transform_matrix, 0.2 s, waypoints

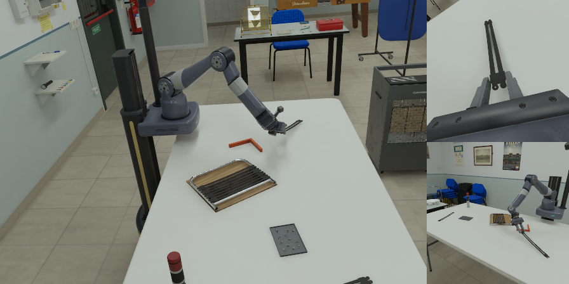R 614 -94 67, 34 66 -67, 89 -46 0, 32. Base. Camera 516 -1842 986, -13 87 -48, 99 9 -10
matrix: 0.309 0.887 0.343 0.614 0.595 -0.462 0.658 -0.094 0.742 0.001 -0.670 0.067; gripper: 0.032
base: 0.000 0.000 0.000

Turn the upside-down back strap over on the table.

matrix: 0.374 0.887 0.271 0.611 0.720 -0.462 0.519 -0.098 0.585 0.001 -0.811 0.041; gripper: 0.028
